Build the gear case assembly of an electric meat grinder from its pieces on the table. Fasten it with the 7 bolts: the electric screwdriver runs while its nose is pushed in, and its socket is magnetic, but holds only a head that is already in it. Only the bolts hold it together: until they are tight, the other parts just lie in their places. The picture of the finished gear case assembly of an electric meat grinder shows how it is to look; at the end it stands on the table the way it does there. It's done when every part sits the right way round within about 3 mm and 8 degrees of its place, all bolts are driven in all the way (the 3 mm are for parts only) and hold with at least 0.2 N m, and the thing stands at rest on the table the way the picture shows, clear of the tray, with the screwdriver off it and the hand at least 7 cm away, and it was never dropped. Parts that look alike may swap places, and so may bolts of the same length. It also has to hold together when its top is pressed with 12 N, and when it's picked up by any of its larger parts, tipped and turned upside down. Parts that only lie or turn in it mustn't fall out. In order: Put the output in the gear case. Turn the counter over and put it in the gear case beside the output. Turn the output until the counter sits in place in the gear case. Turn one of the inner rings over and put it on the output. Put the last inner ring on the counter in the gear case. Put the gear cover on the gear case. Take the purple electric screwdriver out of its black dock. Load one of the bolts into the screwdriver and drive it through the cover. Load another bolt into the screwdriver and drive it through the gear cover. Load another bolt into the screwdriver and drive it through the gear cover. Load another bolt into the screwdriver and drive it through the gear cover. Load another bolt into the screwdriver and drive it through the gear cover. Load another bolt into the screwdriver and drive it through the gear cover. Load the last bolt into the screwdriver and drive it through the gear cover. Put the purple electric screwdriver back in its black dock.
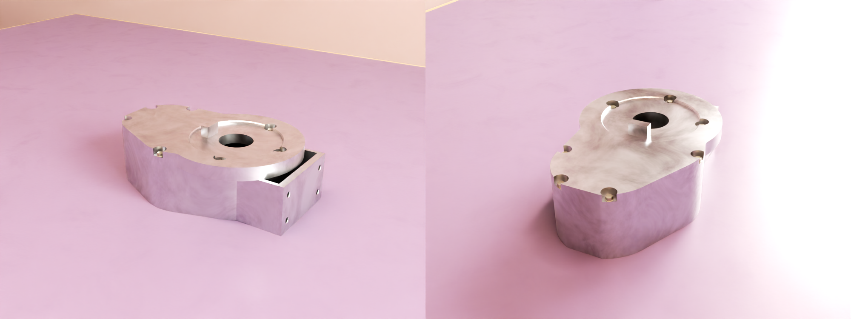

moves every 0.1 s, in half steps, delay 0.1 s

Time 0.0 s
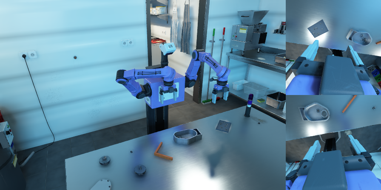C526 R538663558500600501407500463094e458619581 L631670564500600500407500463094e611603645

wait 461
R500492500 L500492500
R500478500e500478500 L500478500e500478500
R500458500e500458500 L500458500e500456500
R500442500e499438498 L500442500e500436500
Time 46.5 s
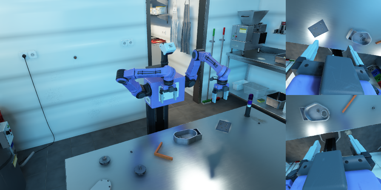C526 R538659558500600501407500463094e458616581 L631667564500600500407500463094e611601645

R501432502e499430498 L501432502e500428500
R501428502e499424498 L500428500e500422500
R500430500e499424496 L500430500e501420497
R500440500e495430493 L500440500e501424497
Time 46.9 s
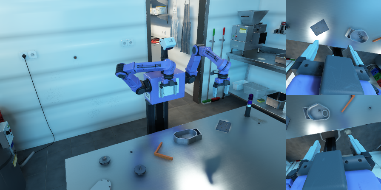C526 R538647558500600501407500463094e459605582 L631655564500600499407500463094e611590645

R500454500e495444491 L500454500e501436497
R500474500 L500474500e501454497
hold
hold
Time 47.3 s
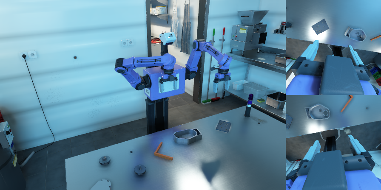C526 R538642558500600501407500463094e458598581 L631649564500600500407500463094e611582644

hold
hold
hold
hold
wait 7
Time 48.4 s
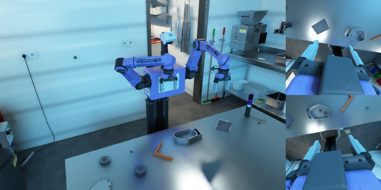C526 R538641558500600501407500463094e458598581 L631649564500600500407500463094e611582645

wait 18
R499500498
R498504490494502500500
R499508475485504501500
R499514456477508502500
R499518434467510503500e507490508
R497520416458512502500
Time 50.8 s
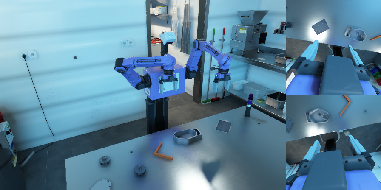C526 R538643553499600492406496466094e458597582 L631649564500600500407500463094e611582644

R497516397448512502500e508482516
R494510385441512500500e507482519
R495500374433510497500e508480521
R498490371430506494500e506482521
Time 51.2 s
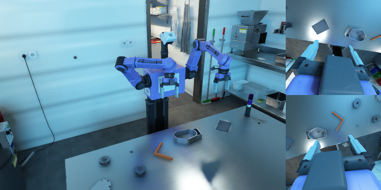C526 R537646535496593463404486476094e460595584 L631649564500600500407500463094e611582644

R502480372428500490500e506482521
R509470378430494483500e503484520
R517468389436488476500e501486519
R528468407446482469500e497490516
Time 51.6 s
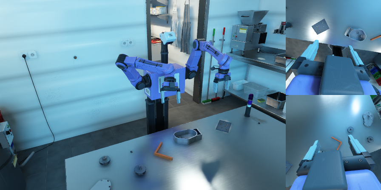C526 R537643513501570429403484483094e461592587 L631649564500600500407500463094e611582644

R538476424456476461500e495494510
R546486445470472453500e492500507
R551500464485468446500e488504502
R553512483501464444500e485508499
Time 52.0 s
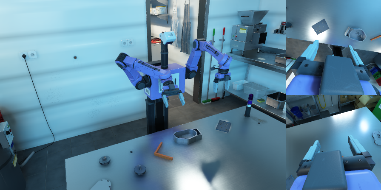C526 R543639500525548416404502473094e460591589 L631649564500600500407500463094e611582644

R549524501516460443500e482512496
R542532517528458447500e480514492
R530538525536456453500e478516491
R515542529541456462500
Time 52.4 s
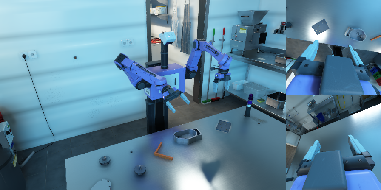C526 R552643500557541429418535455094e458593588 L631649564500600500407500463094e611582645

R494544524544458473500e476524485
R468544512541460485500
R437550495539464501500e471534479
R403558478535470513500e468538477
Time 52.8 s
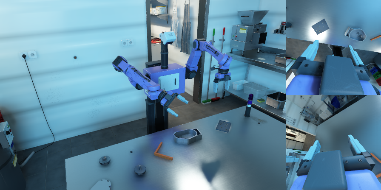C526 R550650503578544455437558448094e454598585 L631649564500600500407500463094e611582645

R367568461531478527500e466542478
R332580448528488541500e468544477
R301590445527498550500e469544479
R279596449528506558500e472544482
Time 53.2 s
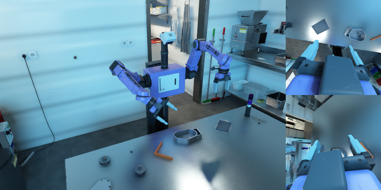C526 R528661496574562474435557450094e448605581 L631649564500600500407500463094e611582645

R263596458531514561500e473542484
R258590471531520563500e477540485
R260580483530526564500e479536489
R272568498528528560500e482534492
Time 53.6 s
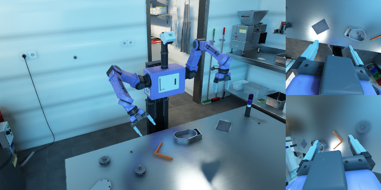C526 R488677490547587483415539464094e443613579 L631649564500600500407500463094e611582645

R289554511527528556500e485528493
R313540519525526551500e487524494
R342526521520522544500e490520495
R373518521517520534500
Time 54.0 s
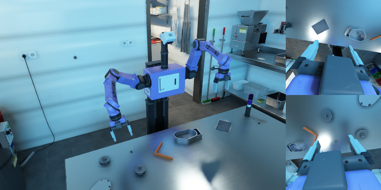C526 R453687492516598493403515483094e440617578 L631649564500600500407500463094e611582644

R406512517511516526500e495512498
R441506513508510516500
R471502508503504509500
hold
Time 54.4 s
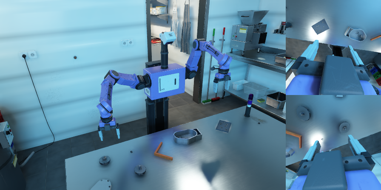C526 R438689494502600499400502492094e439619578 L631649564500600500407500463094e611582645

hold
hold
hold
hold
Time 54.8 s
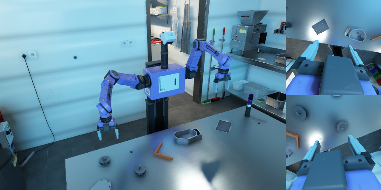C526 R438689495501600499400501492094e439619578 L631649564500600500407500463094e611582645

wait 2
R502500499500500500460
R502504499500500500460
R500514500500500500460
R500530500500500500478
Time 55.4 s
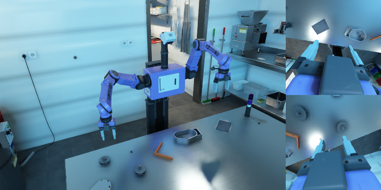C526 R438689495501600499400501492049e439619578 L631649564500600500407500463094e611582644

R497550499
R499570498
R500588500
R501592502e496536484
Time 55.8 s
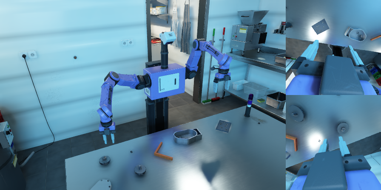C526 R438700494501600500400501492036e439622576 L631649564500600500407500463094e611582645

R501588504
R501570502
R503548501
R501528502
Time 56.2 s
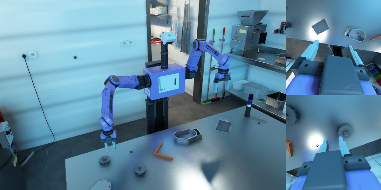C526 R438713495501600500400501492036e440627573 L631649564500600500407500463094e611582645

hold
R500504500
hold
hold
hold
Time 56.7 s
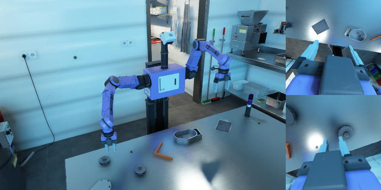C526 R438715495501600499400501492036e440628573 L631649564500600500407500463094e611582645

B500500501
R509498497 L504500505500498500500 B500500510
R532500484500496500500 L518500519500494500500 B500500527
R568498465500490500500 L540500539500490500500 B500500546
R597498456501484502500 L554500555500486500500 B500500557
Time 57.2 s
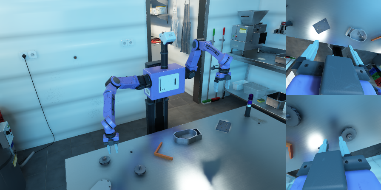C526 R449715488501600500401501486036e450628564 L637649571500600500410500456094e613582652

R600496464501484502500 L551502558501486502500 B500500561
R573498478 L533500543500490500500 B500500557
R525500493 L507498519 B500500546
R472502504499504498500 L484496485500502500500 B500500529
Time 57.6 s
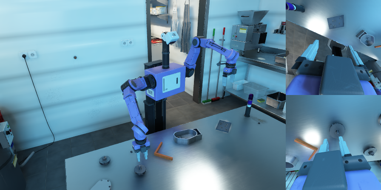C526 R497715472500600500408500461036e478629547 L659650599500600499424499435094e614580670

R424502513499510498500 L470498453500510500500
R398502518499514498500e423496528 L463500435502516499500
R403502520499514498500 L465500438502514499500
R432502518500510500500 L473500456500510500500
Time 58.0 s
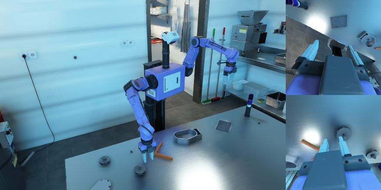C526 R491715473501600500407501464036e469628549 L656649596500600500422500437094e614582666

R464500513 L487500477
hold
hold
L500500500
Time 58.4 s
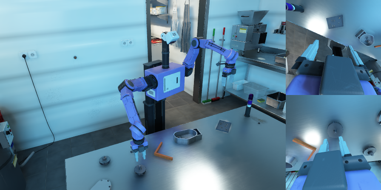C526 R485715475501600500406500467036e466628551 L654649592500600500420500440094e614582664

R497500499500502500500
hold
R500498500
hold
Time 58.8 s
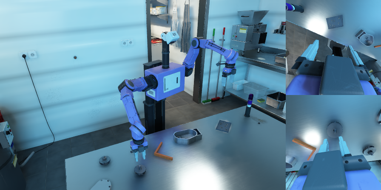C526 R484715475501600500406500467036e466628551 L654649592500600500420500440094e613582664

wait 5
R500500500
hold
hold
hold
hold
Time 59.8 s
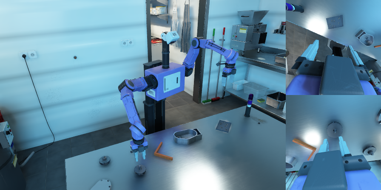C526 R485715475501600500405500467036e466628551 L654649592500600500420500440094e613582664

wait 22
R500508500
R499518496
R497534492
R495550491
R493560492
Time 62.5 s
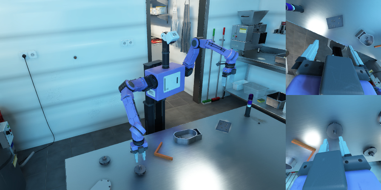C526 R484719474501600500405501467036e468631549 L654649592500600500420500440094e613582664

R494562494
R496556495
R499546496
R499534498
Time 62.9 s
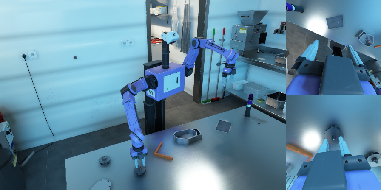C526 R483729473500600500405500467036e471636547 L654649592500600500420500440094e613582664

R500522500
hold
R500504500
hold
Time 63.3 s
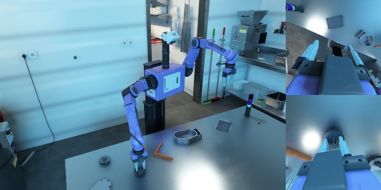C526 R483733473501600500405500467036e472637546 L654649592500600500420500440094e613582664

hold
hold
R500500500500500500464
hold
hold
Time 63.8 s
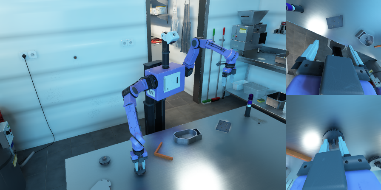C526 R483733473501600500405500467015e472637546 L654649592500600500420500440094e613582664

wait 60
R500498500
R501494502
R501486502
R504472505
R510458509
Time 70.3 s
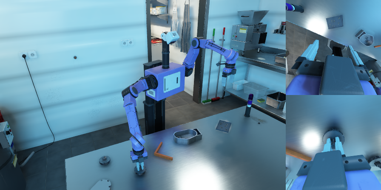C526 R483733473501600500405500467015e471636546 L654649591500600500420500440094e613582664

R523446522
R539444537e476458522
R556446554
R567450567502498499500
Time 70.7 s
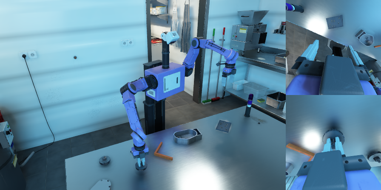C526 R488725477500600500405500468015e468629550 L654649592500600500420500440094e613583664

R577452576
R581456581
R582466585500498500500e504446522
R584478584
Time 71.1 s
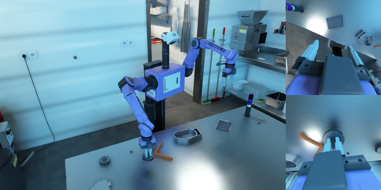C526 R500718489501600500406501467015e467619555 L654649592500600500420500440094e613583664

R582486585
R582490585e527460509
R583492587
R587492587500498500500
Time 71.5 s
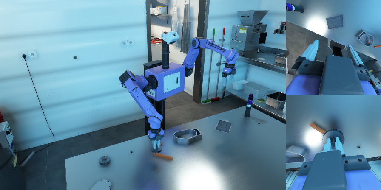C526 R515716503500600500406500466015e471611557 L654649592500600500420500440094e613582664

R587494587e548466504
R587494586
R587494586502498499500
R587494586
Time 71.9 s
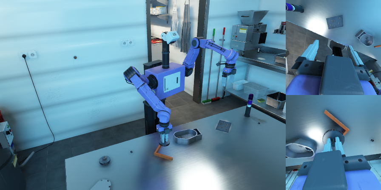C526 R529715518500600500406500466015e480605558 L654649592500600500420500440094e613582664

R588496589e567474508
R586496590500498500500
R586498590
R580500586
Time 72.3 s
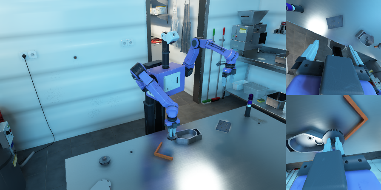C526 R544715533500600500406500465015e493600559 L654649592500600500420500440094e613582664

R576508579e574492509
R564518566
R548530549
R528534530
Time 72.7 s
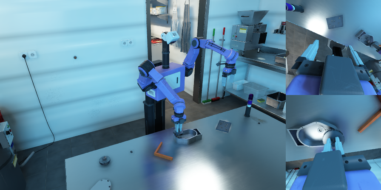C526 R557718545500600500406500465015e506599561 L654649592500600500420500440094e613582664

R514530514
R505522507
R501512502
hold
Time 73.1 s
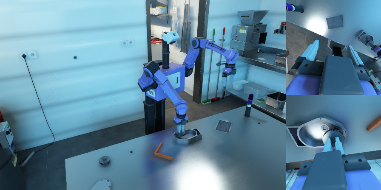C526 R560724548500600500407500464015e511601560 L654649592500600500420500440094e613582664

hold
R500496500500498500500
hold
hold
